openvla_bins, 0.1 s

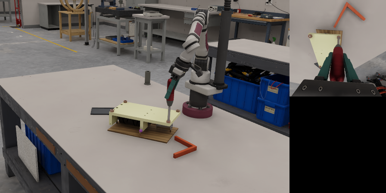R 108 -8 1507, -34 83 43, -42 28 -86, 33. Camera 699, 4 -95 -32

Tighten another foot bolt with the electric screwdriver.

128 128 128 128 128 128 0
